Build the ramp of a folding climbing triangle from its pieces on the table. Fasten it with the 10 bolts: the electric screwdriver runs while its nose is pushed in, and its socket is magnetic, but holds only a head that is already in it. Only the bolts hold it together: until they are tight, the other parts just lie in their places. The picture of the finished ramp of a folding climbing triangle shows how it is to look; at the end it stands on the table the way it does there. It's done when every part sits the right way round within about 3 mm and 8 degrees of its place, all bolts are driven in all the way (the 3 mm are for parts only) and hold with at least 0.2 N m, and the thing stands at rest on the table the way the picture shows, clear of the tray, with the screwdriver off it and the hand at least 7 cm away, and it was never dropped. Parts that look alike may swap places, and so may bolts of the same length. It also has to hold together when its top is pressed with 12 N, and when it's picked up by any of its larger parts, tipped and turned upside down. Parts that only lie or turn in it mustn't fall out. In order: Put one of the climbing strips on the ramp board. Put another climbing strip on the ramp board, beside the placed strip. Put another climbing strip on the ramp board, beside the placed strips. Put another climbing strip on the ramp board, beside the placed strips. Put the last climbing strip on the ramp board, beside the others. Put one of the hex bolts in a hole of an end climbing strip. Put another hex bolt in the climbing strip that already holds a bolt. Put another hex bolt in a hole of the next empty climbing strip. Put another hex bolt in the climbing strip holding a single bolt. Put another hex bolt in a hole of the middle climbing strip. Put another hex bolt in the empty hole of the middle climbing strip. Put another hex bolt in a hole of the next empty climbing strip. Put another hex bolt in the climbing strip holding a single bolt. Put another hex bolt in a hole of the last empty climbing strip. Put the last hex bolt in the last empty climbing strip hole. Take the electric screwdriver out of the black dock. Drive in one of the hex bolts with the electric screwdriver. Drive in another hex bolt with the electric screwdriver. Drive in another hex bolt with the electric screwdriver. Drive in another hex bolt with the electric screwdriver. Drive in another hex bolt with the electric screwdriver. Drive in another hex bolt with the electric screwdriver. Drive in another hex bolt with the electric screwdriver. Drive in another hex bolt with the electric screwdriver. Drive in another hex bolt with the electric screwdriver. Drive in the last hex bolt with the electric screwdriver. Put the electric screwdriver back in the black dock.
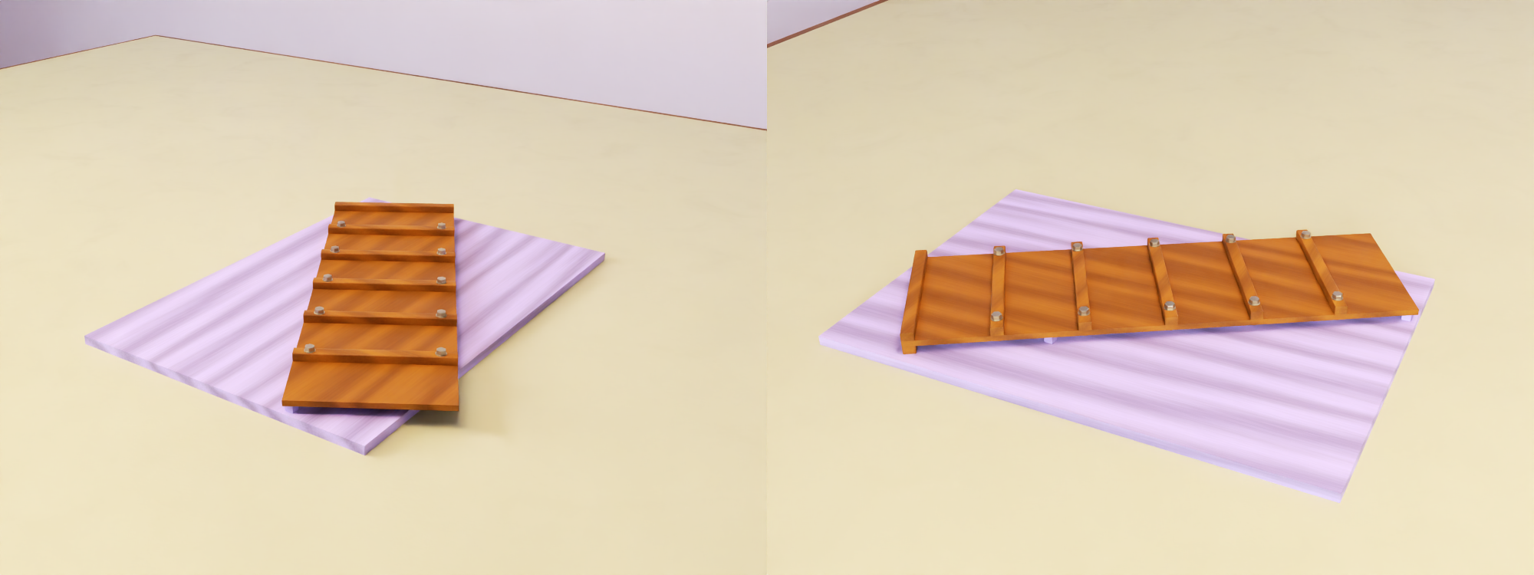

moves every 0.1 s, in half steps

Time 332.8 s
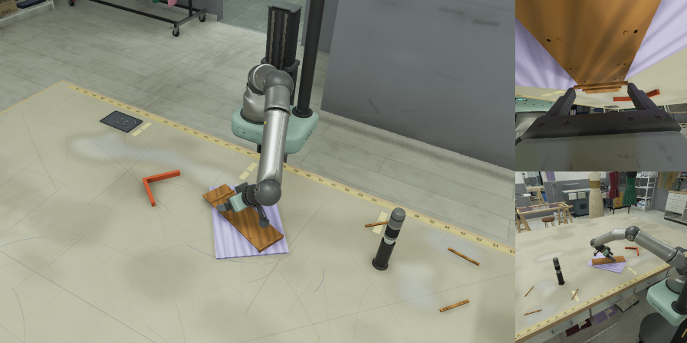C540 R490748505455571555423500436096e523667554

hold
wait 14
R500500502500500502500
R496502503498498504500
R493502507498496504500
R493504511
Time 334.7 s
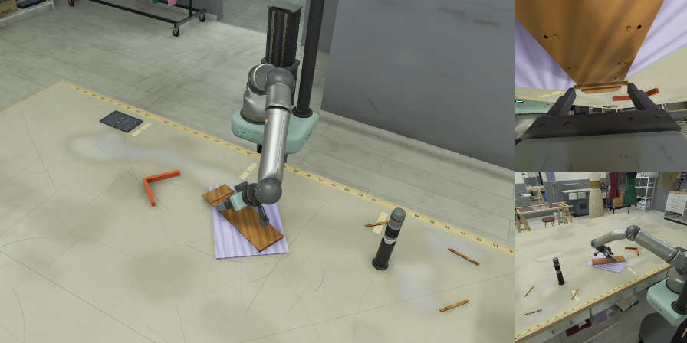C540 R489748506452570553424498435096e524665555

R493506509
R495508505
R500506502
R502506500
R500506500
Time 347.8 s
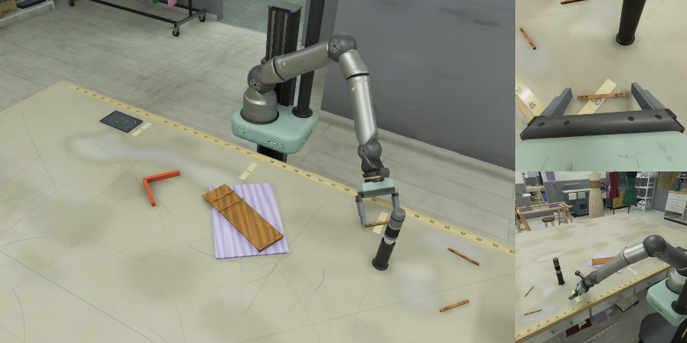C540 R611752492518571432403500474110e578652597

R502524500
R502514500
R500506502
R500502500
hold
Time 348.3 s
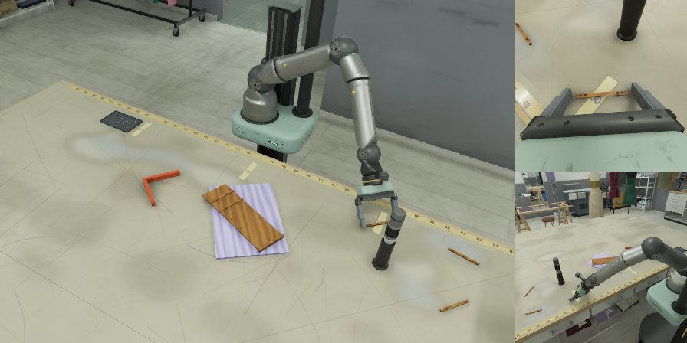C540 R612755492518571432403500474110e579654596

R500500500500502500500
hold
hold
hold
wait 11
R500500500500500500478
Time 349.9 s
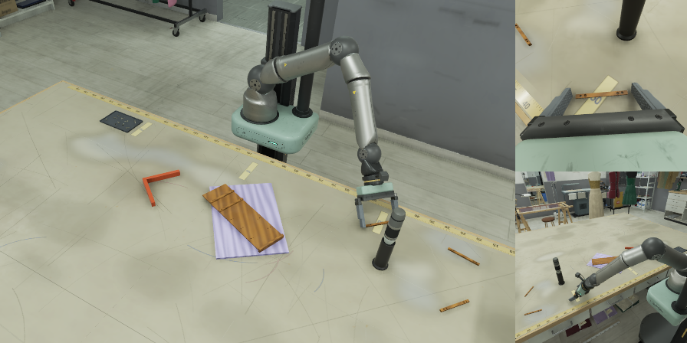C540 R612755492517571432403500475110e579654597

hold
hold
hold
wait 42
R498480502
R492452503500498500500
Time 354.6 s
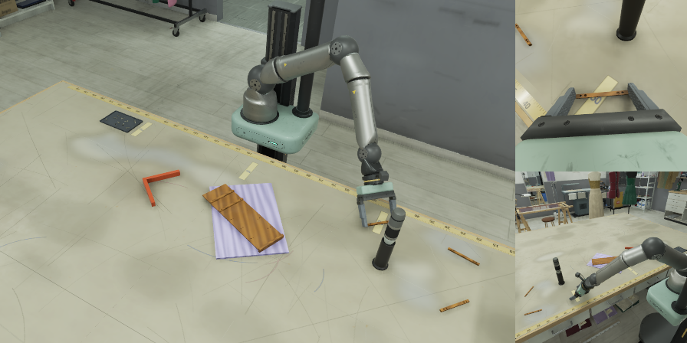C540 R611753492517571432403500475096e579653597

R471436511504496500500
R442440517512492503500
R419454522520486504500
R406472525523482507500
R400486528525478509500
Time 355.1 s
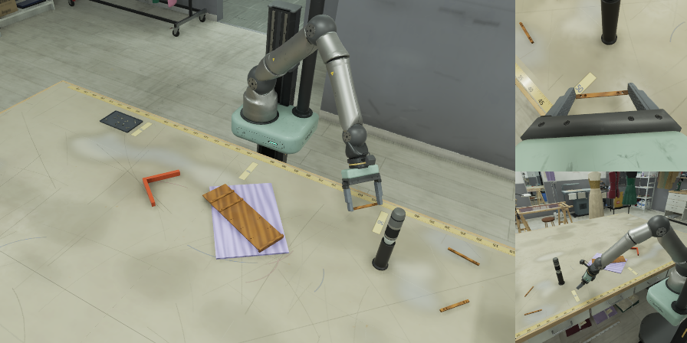C540 R594740497521579443406500466096e553635593

R397494532527476511500e369464468
R396498530529478512500
R400502528527478513500
R396504528526476515500
R394502529526476515500
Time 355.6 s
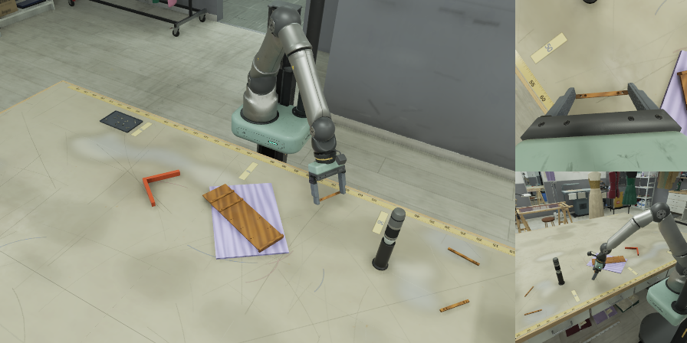C540 R567739505520593468416500446096e525629588

R394500529524478517500
R397502532524478517500
R397502532524478519500
R396502530522478521500
R397502532522478521500
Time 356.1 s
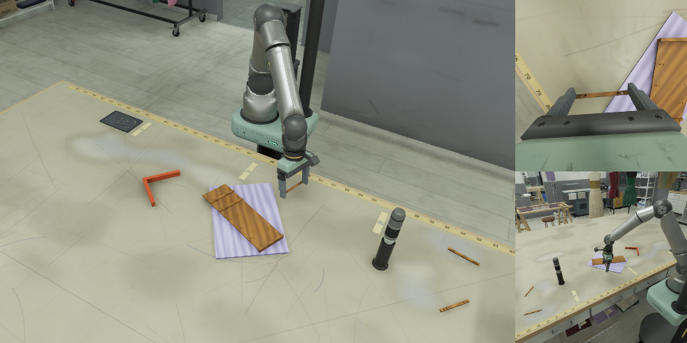C540 R538739513508599492429500429096e513627588

R395502532521478523500
R395502532519480522500
R395504532517478524500
R395504532517478524500
R398502530515478524500
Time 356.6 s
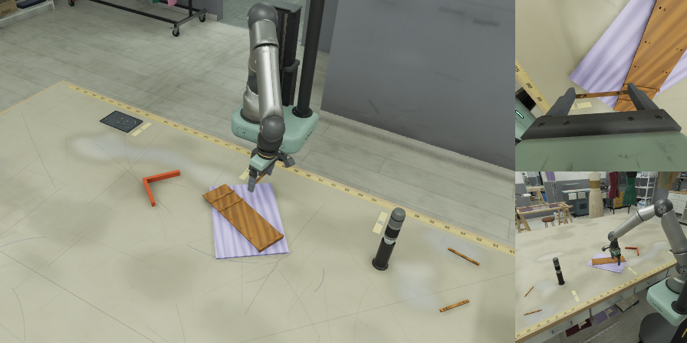C540 R510739522487599509445500416096e508627589

R396502530515478526500
R398502530513478528500
R396502530513478528500
R393500531511478527500
R394500529509478527500
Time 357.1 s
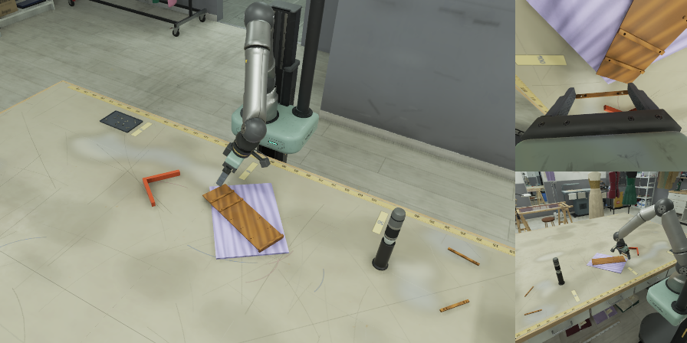C540 R480740530461591515464500407096e506627589

R394500529509478527500e502498502
R394504529509478529500
R396506526507478529500
R396508526505480527500
R398512526503482523500
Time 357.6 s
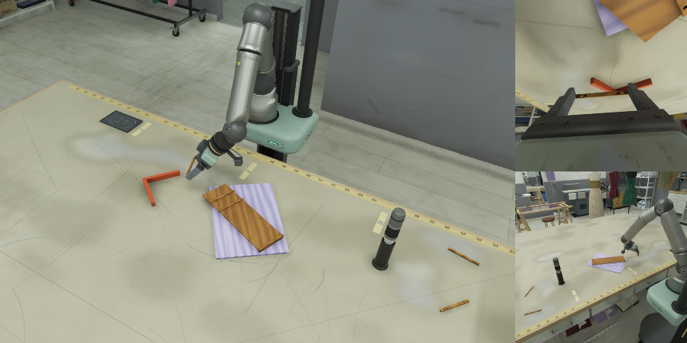C540 R451741538436576511484501401096e505628588

R410528525500488516500
R427546521499494510500
R456548513500496504500
R483542508
R498526504
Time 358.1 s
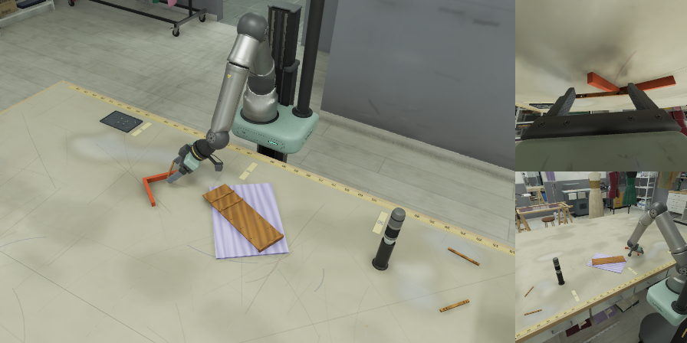C540 R435751543430571507491500400096e501633581

hold
hold
R500500500
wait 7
R500502500
R500502500500500500514
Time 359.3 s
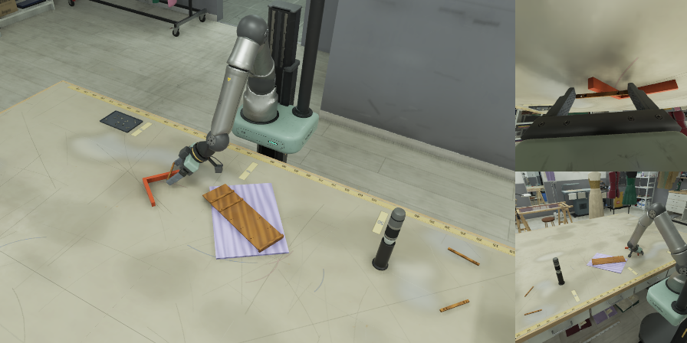C540 R435753543430571507491500400096e501634580

hold
hold
hold
R500500500498500496500
R498500502498500484500
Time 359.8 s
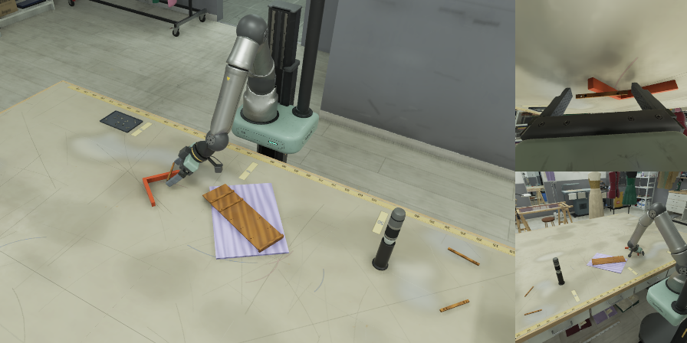C540 R435753543432573506491500400110e501634580

R496500502499500472500
R496500500498500466500
R496500500496500465500
R496500502496500465500
R496500500496500465500
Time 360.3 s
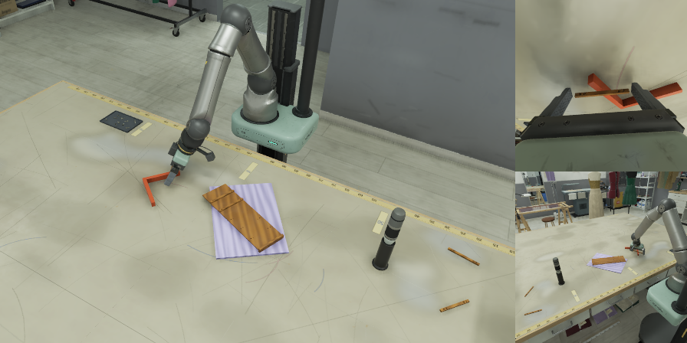C540 R434753543458591504490500400110e488630590

R496500500496500465500
R496500500496500463500
R498502502496500463500
R498502502496500465500
R498500500496500465500
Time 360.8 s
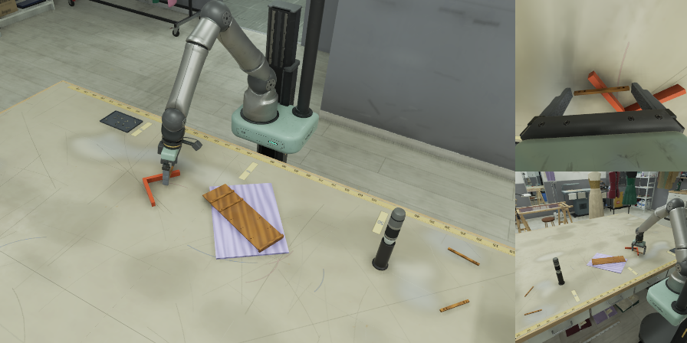C540 R433753543490599501490500401110e471632600

R498500500496500463500
R498502500496500463500
R498502500496500465500
R498502500496500465500
R500502502496500465500
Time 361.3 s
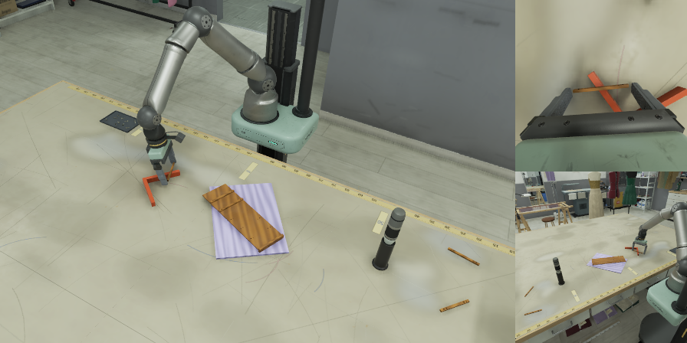C540 R433753543523597498490500400110e455639607

R500502502496500465500
R500500500496500463500
R498498500496500463500
R498500500496500465500
R500500500496500465500
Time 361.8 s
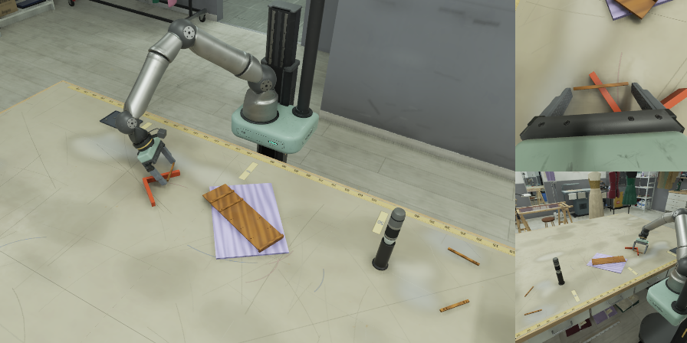C540 R432752543554584495490500400110e442652610

R500500500496500465500
R500500500496500467500
R500500500497500475500
hold
hold
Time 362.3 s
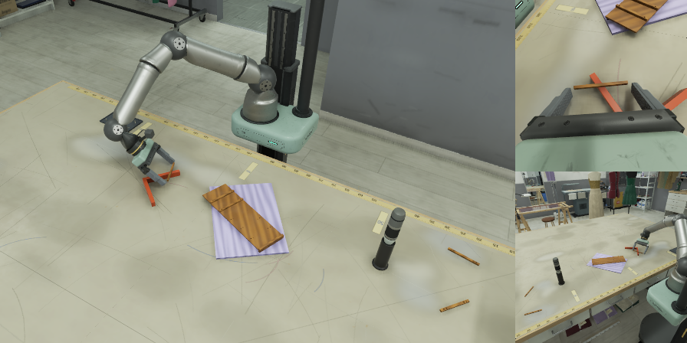C540 R432752543570571493491500400110e434663611

hold
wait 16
R502500500502500498500
R502502500
hold
hold
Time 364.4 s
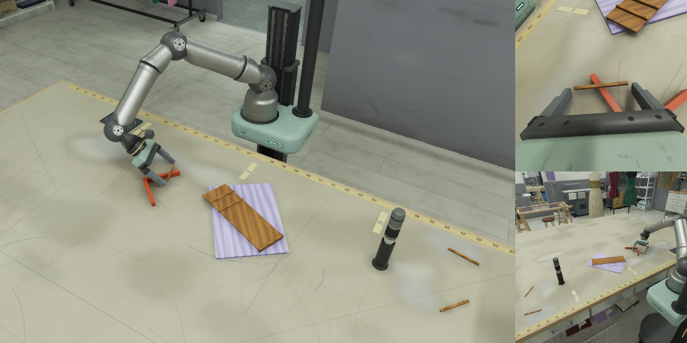C540 R433752543571570494490501400110e434664611

R500500500500500500478
hold
hold
hold
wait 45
R504484497
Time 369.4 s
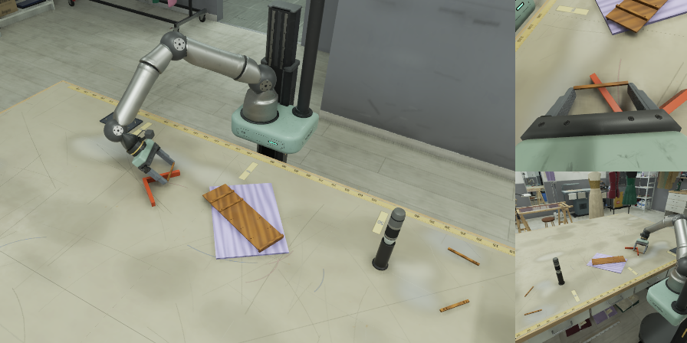C540 R433752543571570494490501400096e434664611

R511462493500502502500
R522454485501506510500
R535460474502510520500
R542472467505514529500
R542480469506516531500
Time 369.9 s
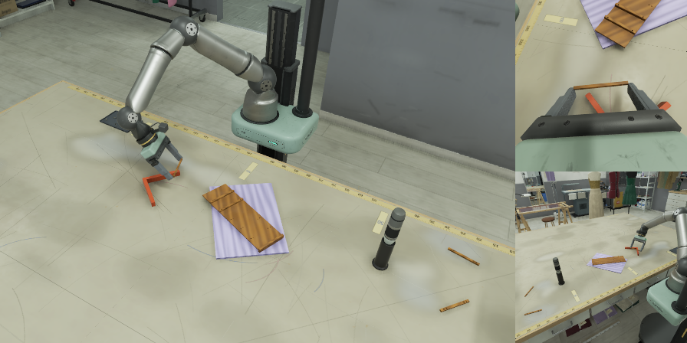C540 R441742537557581490481501402096e443650611

R540488471506516531500
R540492471506516531500
R542494469508516531500
R542494467510514531500
R544496467510514531500
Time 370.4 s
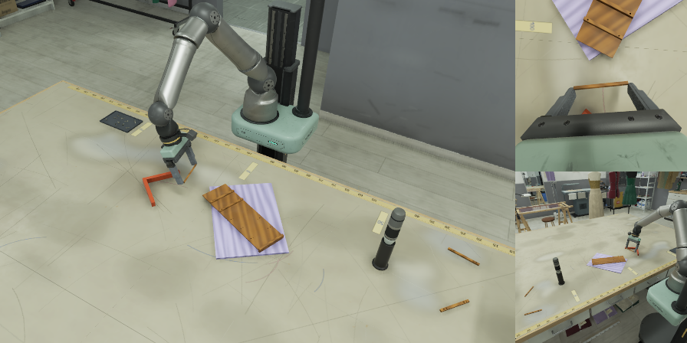C540 R452740528529595490467501406096e461635605

R544500469511516529500
R544498471513516530500
R542496471513516530500
R542496469513516530500
R542498469515516528500
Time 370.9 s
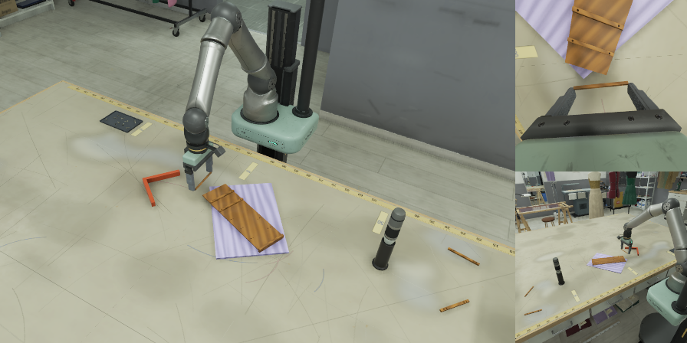C540 R464740520501600500453500412096e480631595

R542498469517516528500
R544498471517516528500
R544498469517516528500
R545496465519516526500
R545498465521516527500
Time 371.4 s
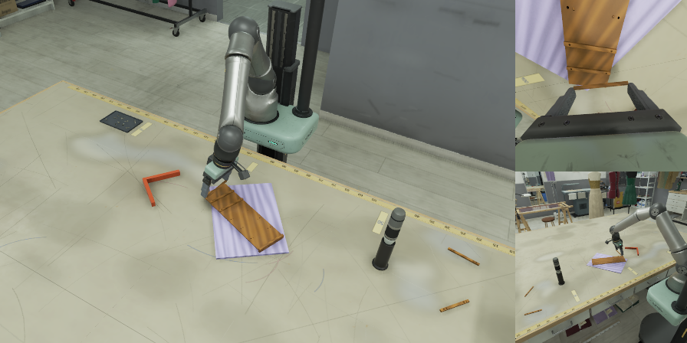C540 R476739511476595518440500420096e495636580

R544500467521516527500
R544500469519516524500
R544502469521516523500
R544506467521516523500
R545510465523514523500
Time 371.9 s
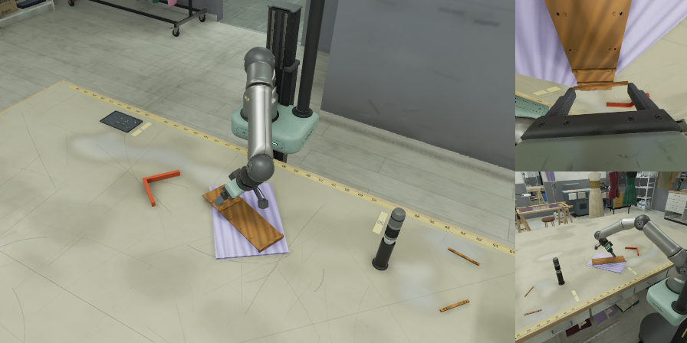C540 R489739502460582541428500431096e507652562

R545514465524514521500
R546524465520514519500
R535534474515510512500
R520538486507504505500
R506528497
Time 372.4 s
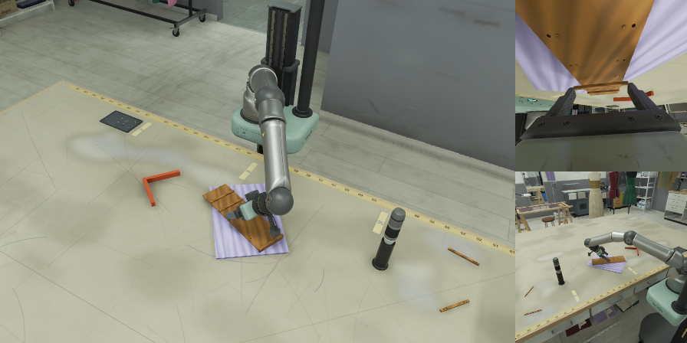C540 R498747496455570555422500437096e517678549

R502512500
R500504500
hold
hold
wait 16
R498500502500498502500
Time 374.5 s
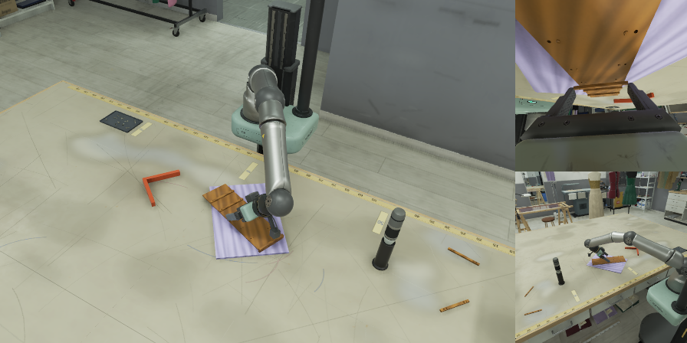C540 R498748496455570555422500437096e517679549

R493502507498496504500
R493504509
R493506509498500502500
R495506505
R498506504
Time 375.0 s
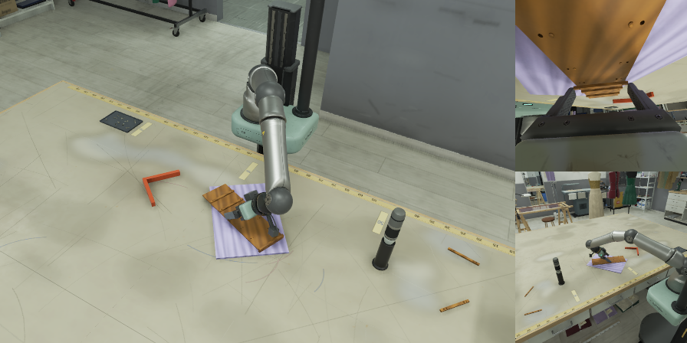C540 R496749498453570553423497436096e517675550

R500506500
R500506500
R500504498
R500504498
hold
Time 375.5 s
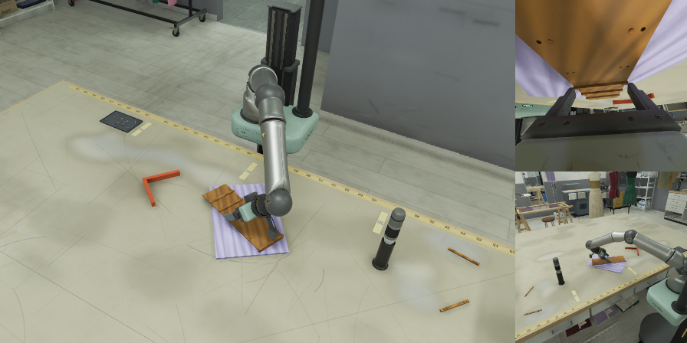C540 R496750497453570553423497436096e517676550

R500502500
hold
hold
hold
hold
R500502500500500500514
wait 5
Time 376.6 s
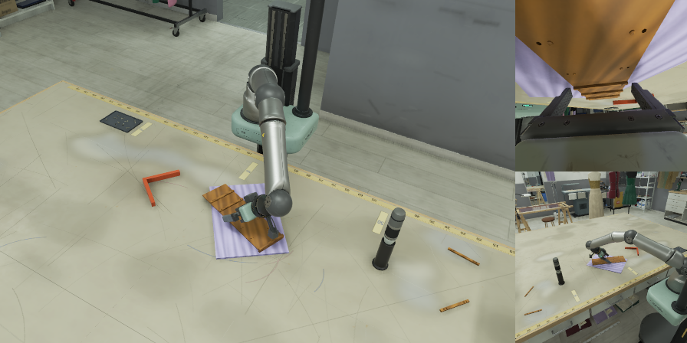C540 R496751497453570553423497436110e517676550

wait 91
R500498500
R506480501
R516456504498500498500
R539448513493502493500
R564454522485504488500
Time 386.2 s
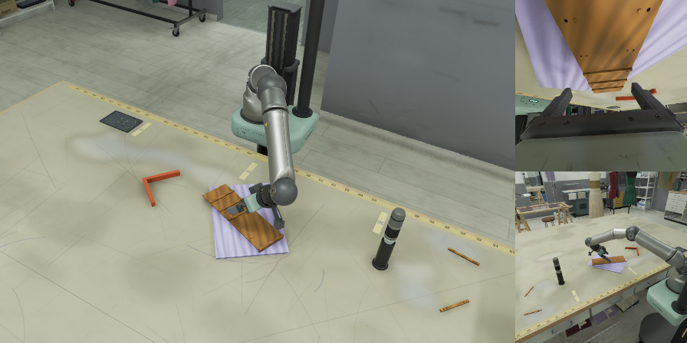C540 R502742499456574551422498437110e518669553

R585466528480504483500
R593478531478506481500
R593486529478506481500
R593490529478506481500
R595490528476506481500
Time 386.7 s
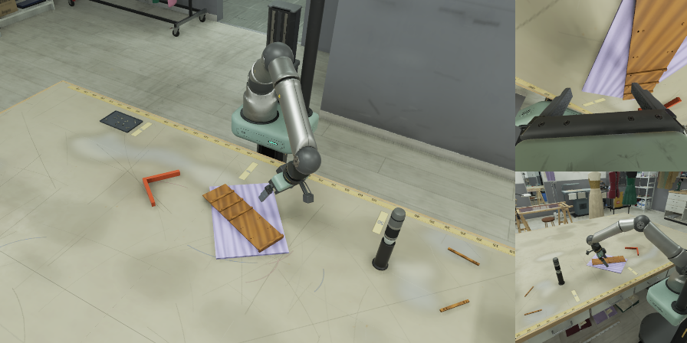C540 R528737508472589535419498441110e521649565

R596490526476508481500
R595492528476506481500
R595492530476506481500
R595492532476506481500
R595492530478506483500
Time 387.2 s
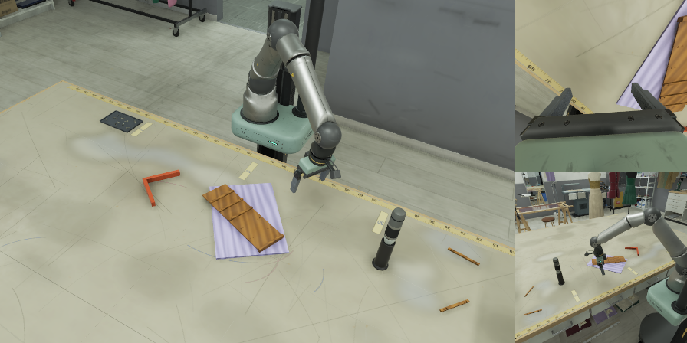C540 R554735516490598515416499446110e525636578

R593492529478506485500
R589494527478504485500
R574494525483502488500
R556496519493502493500
R533496510
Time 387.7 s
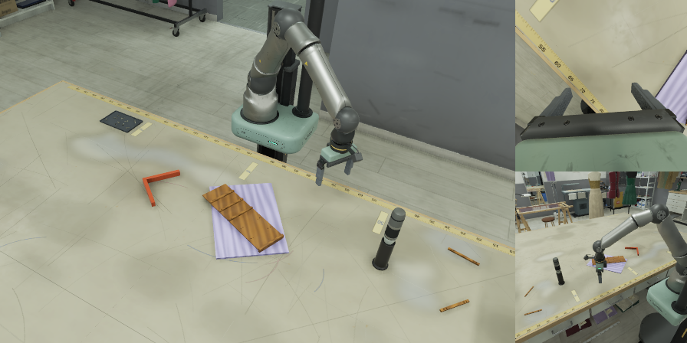C540 R574733522500600501414500449110e530630587

hold
R500500500
hold
R500500500498500500500
hold
R500500500500500500500 B500503500
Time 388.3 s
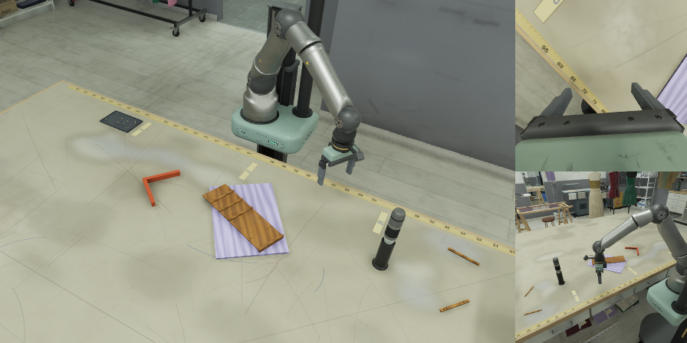C540 R575733523500600500414500449110e530630588

B500513500
B500526500
B500539500
B501549500
B501556500
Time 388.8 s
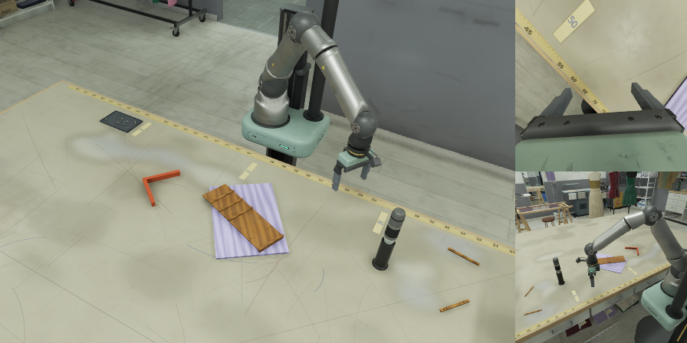C540 R589733515500600500414500449110e544630580

B500560500
B500561500
B501558499
B501552499
B500544500
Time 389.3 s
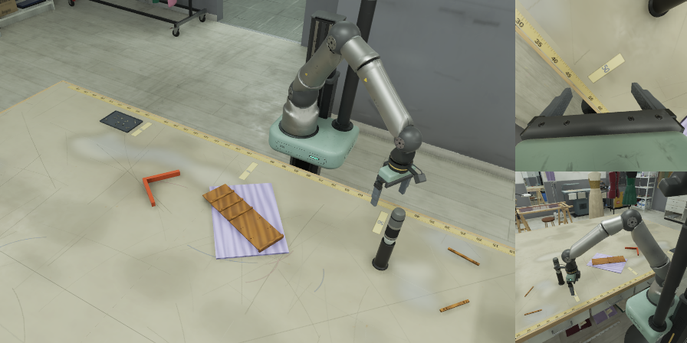C540 R617733499500600501414500450110e573630564

B500533500
B500520500
hold
hold
hold
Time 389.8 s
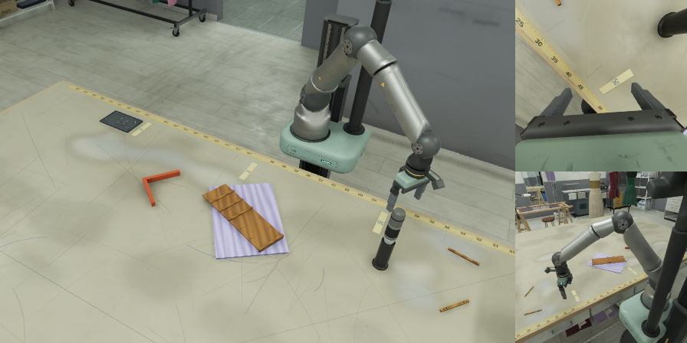C540 R625733495500600501414500450110e581630560

hold
hold
hold
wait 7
R507502489498500500500
R520504468496500498500
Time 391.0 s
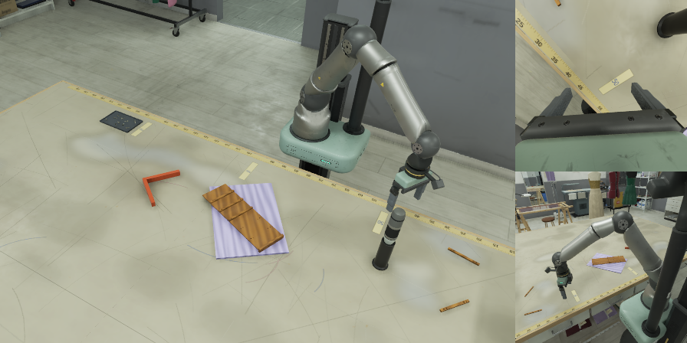C540 R626733494500600500414500450110e582630559

R533506446491502495500
R541510428481506490500
R544510419475506487500
R543508414474506485500
R541506410474506485500
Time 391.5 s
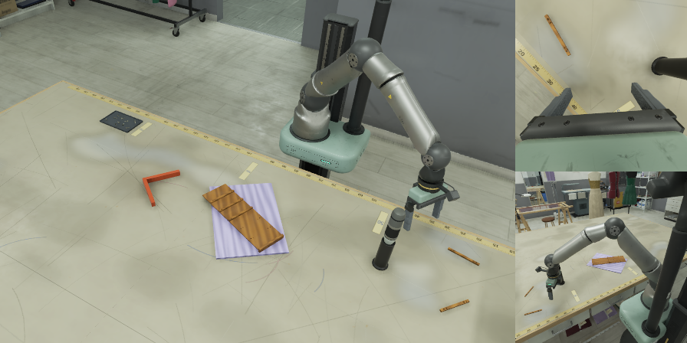C540 R637736475509598483412500453110e586637552

R537504410471506486500
R533504407471506486500
R529502407471506486500
R522502404471508486500
R518498403471508486500
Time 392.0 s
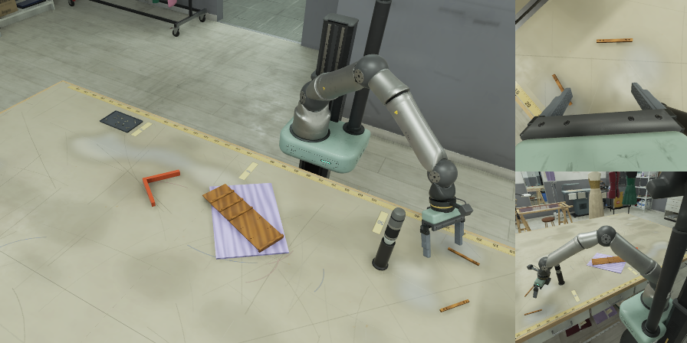C540 R645737449519589458409500459110e591647544

R516498401471506488500
R512498403471506488500
R509502406471506488500
R505506410475504491500
R505516426483504494500
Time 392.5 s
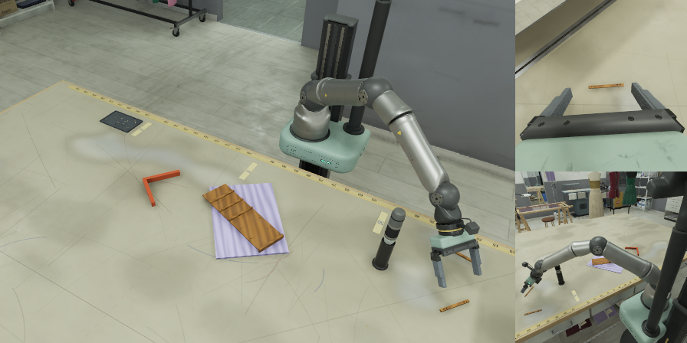C540 R648737424524574437407500464110e596661536

R504522450
R503520474
R499510490
hold
R500500500
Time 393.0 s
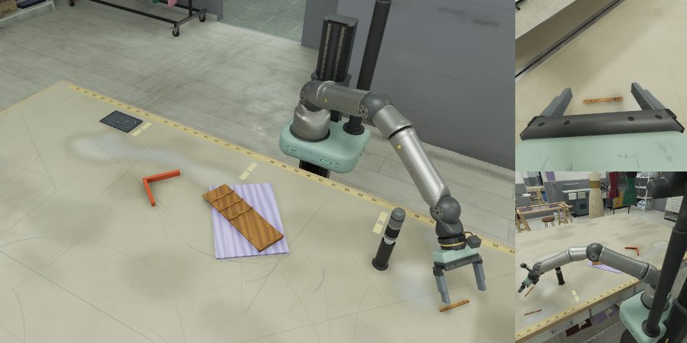C540 R649741417525571434406500465110e597669532

hold
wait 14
R500504500
R500520500
R500538500
R500546502
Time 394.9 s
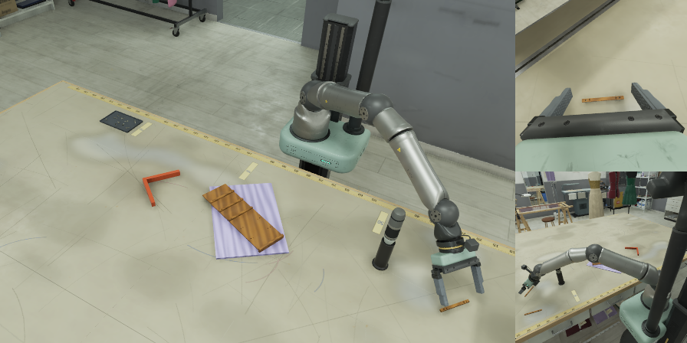C540 R649746417525571434406500465110e598671531

R500544502498498500500
R502538502
R500526500
R500514500
R498508500
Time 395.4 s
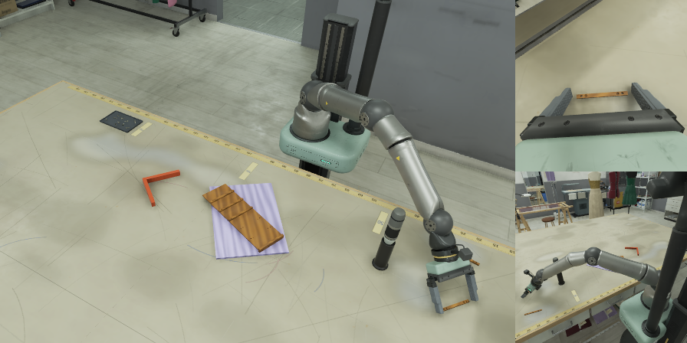C540 R649754417525571434407500464110e599675530

R500504500
hold
hold
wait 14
R500500500500500500478
hold
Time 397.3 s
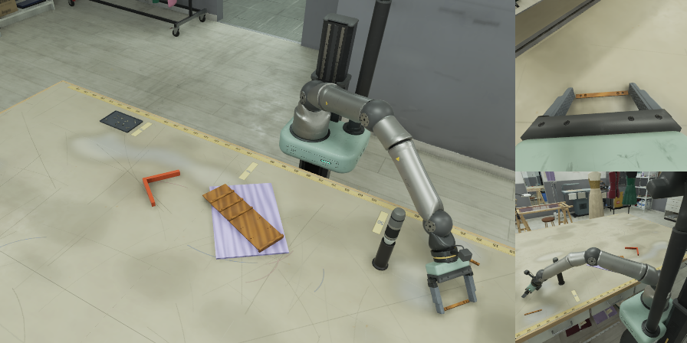C540 R649755417525571434407500464096e599675530

hold
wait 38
R500496502
R498472504
R495446509500502500500
R486438535504506500500
